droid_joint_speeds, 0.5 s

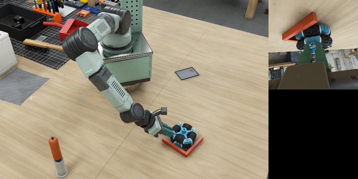R joints 37 71 41 105 17 24 60, 462 88 75, 4 73 -68, -100 5 0, 13. Camera 1254 -290 1082, -72 20 -66, 27 96 0

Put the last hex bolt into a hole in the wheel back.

[-0.03, -0.26, 0.21, 0.43, 0.02, -0.42, -0.10, 0.86]
